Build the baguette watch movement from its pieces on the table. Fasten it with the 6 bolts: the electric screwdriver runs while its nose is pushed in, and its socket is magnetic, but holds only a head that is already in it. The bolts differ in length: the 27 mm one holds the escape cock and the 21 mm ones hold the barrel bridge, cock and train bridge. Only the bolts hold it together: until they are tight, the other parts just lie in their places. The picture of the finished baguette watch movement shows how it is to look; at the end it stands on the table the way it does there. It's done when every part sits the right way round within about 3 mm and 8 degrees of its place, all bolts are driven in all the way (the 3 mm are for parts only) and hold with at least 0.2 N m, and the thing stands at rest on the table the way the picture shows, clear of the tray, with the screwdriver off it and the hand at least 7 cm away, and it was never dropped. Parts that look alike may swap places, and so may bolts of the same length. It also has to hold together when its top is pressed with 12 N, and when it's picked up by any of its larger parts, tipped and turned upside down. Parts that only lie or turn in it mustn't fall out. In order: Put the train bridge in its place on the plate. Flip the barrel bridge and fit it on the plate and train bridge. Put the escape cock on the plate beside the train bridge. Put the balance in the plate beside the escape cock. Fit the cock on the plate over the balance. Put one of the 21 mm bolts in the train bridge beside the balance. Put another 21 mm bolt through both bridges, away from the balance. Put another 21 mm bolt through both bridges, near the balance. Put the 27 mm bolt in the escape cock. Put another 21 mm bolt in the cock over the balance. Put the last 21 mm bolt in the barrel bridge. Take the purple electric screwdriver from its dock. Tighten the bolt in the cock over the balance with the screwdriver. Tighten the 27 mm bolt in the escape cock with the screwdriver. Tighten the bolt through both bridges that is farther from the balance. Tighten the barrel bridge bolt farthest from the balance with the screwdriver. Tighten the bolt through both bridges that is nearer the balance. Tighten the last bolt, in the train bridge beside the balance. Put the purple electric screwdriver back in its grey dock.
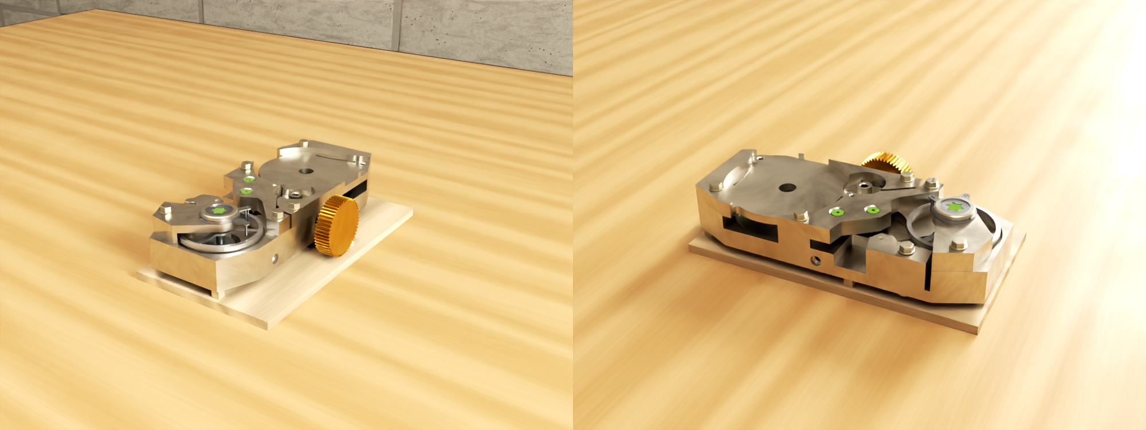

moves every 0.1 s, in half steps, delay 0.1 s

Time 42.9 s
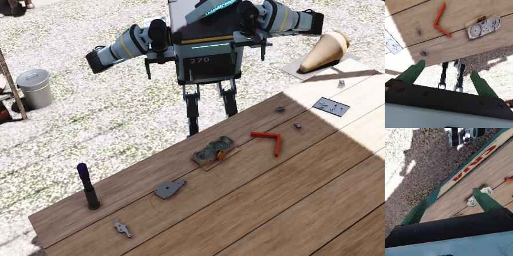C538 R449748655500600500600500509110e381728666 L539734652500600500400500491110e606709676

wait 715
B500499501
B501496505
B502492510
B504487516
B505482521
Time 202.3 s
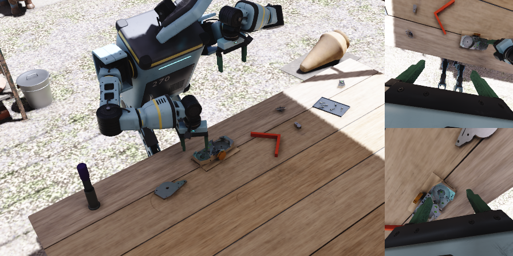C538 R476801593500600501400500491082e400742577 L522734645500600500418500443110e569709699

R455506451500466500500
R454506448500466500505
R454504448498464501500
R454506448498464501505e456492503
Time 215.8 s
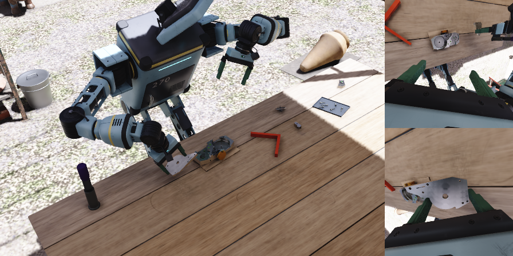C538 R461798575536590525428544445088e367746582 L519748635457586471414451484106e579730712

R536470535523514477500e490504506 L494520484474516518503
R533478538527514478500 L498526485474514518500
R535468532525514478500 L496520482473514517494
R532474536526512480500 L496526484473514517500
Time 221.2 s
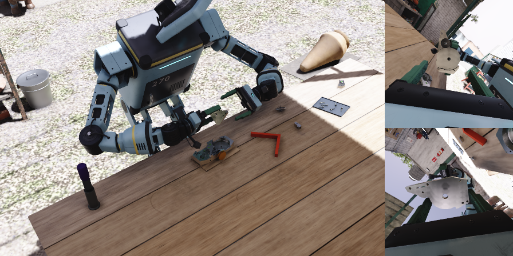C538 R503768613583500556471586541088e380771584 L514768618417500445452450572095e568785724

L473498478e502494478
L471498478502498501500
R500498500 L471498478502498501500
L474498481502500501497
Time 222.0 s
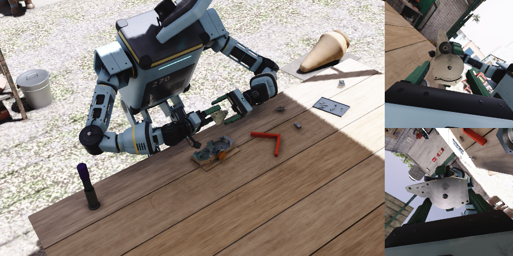C538 R503768613583500556471586541088e380771584 L503768610417501444452448571088e566785715

L493500494
hold
hold
L500500500500500500460
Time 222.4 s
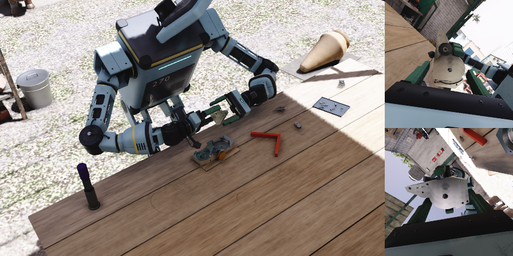C538 R503768613583500556471586541088e380771584 L503768610417501444452448571088e566785714

L500500500500500500460
L500500500500500500460
L500500500500500500490
L499500502500500500490
L499500502500500500490
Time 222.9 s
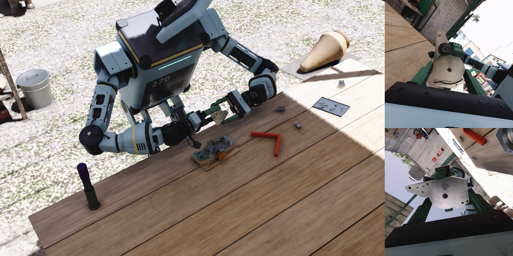C538 R503768613583500556471586541088e380771584 L503768610417501444452448571074e566785714

hold
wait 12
R500500500500500500516
hold
L500500500
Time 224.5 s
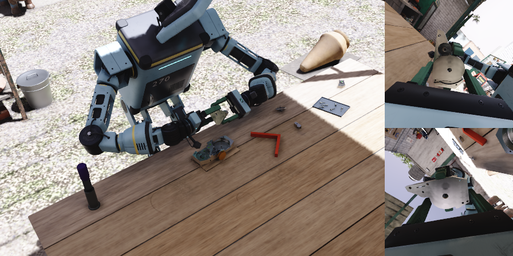C538 R503768613583500556471586541104e380771584 L502768610417501444452448570074e566785714

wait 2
R500500500
hold
R491500495
R478500488
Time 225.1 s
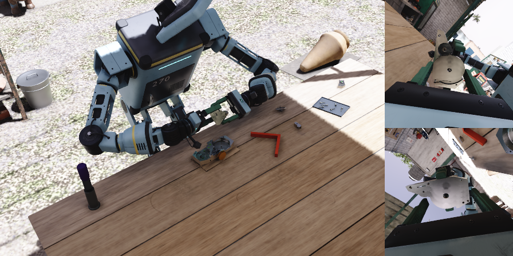C538 R502768613582500557471586541104e379771584 L503768610417501444452448570074e566785714

R463500477
R453502469
R454502471
R465500476
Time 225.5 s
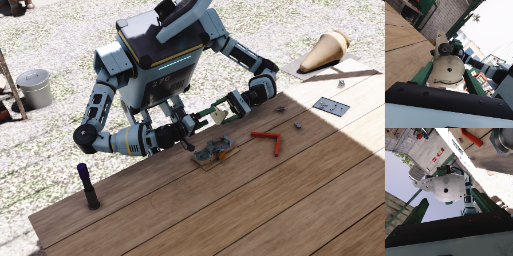C538 R494768607583500556471586541104e371770586 L503768610417501444452448570074e566785714

R479502486
hold
hold
hold
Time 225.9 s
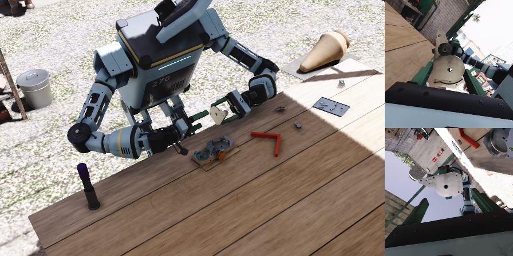C538 R490769605583500556471586541104e369769587 L503768610417501444452448570074e566785714

hold
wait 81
R498498499 L500500500501500498500
R491498495494500507500 L500506500502500492500
R484498491490500514500 L499512502504500485500
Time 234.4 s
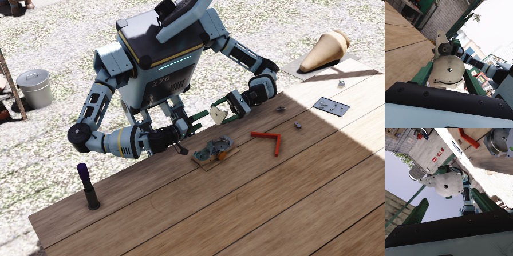C538 R489768605582503556470586540104e368768587 L503769610417504444450449570074e567784714

R475496485486500521500 L498516501507500475500e524456494
R470496481483500526500 L498522501508502469500
R466494479480500528500 L499524504511502468500
R466494479482500528500 L501526504511502468500
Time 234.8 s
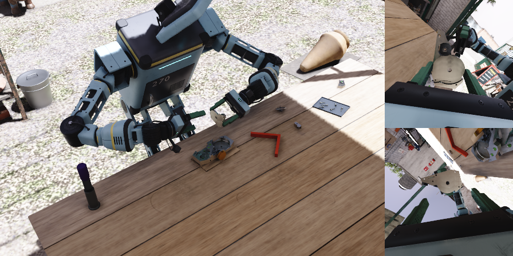C538 R483768601580525555454584529104e363756585 L502774610420526446441456567074e572774712

R465494478482500528500 L501522504509504467500
R462496479480500528500 L501522504511504468500
R461494477480500528500 L501524504511504468500e510454478
R463492476481500530500 L501524504511504468500
